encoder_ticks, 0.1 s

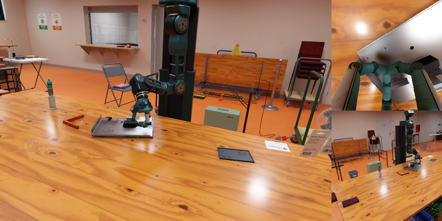R joints 44 -10 119 41 -103 104, 299 -114 38, 0 0 -100, -72 -69 0, 0, tips 0 -8 136, 6 4 136, -8 5 136. Torso joints 686. Base. Camera 1263 180 494, -93 -17 -34, -19 98 5
2551,1932,3401,2517,879,3228,0,0,-8,136,6,4,136,-8,5,136,686,0,0,2048

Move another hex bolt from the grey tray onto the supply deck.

2551,1927,3373,2512,904,3206,0,0,-6,135,2,1,133,-4,2,133,686,0,0,2048
